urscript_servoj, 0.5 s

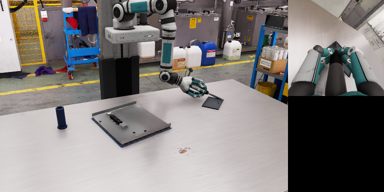R joints -23 74 109 -35 -71 104, 523 346 53, 49 80 -36, 77 -58 -25, 21, tips 0 -21 146, 20 -5 145, 12 13 145, -9 14 145, -17 -6 146. Torso joints 780. Base. Camera 1704 -528 650, -85 35 -40, 38 93 0
servoj([-0.4047, 1.2831, 1.9033, -0.6107, -1.2400, 1.8080])
rq_move(221)
set_thumb([0.000, -0.021, 0.146])
set_index([0.020, -0.005, 0.145])
set_middle([0.012, 0.013, 0.145])
set_ring([-0.009, 0.014, 0.145])
set_little([-0.017, -0.006, 0.146])
set_torso([0.780])
set_base([0.000, 0.000, 0.0000])

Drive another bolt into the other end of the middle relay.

servoj([-0.3606, 1.2394, 1.9812, -0.6578, -1.2569, 1.7538])
rq_move(223)
set_thumb([0.003, 0.012, 0.121])
set_index([-0.022, -0.007, 0.115])
set_middle([-0.013, -0.019, 0.110])
set_ring([0.011, -0.016, 0.114])
set_little([0.024, 0.006, 0.104])
